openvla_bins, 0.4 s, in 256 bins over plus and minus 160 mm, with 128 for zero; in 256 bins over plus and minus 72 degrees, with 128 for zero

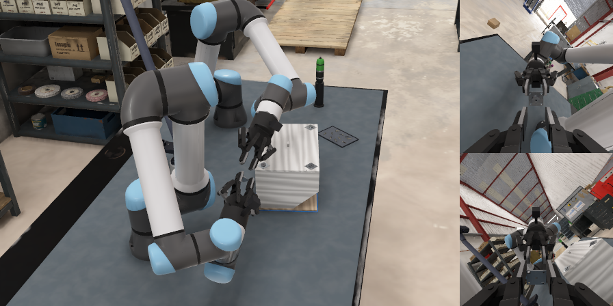R 41 83 1528, 25 -78 58, 78 51 35, 30. L 57 19 1584, -37 84 -40, -79 -51 -35, 27. Camera 1143, -6 -85 -53

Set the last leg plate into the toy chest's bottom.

128 128 128 128 128 128 72 123 140 124 129 127 129 87
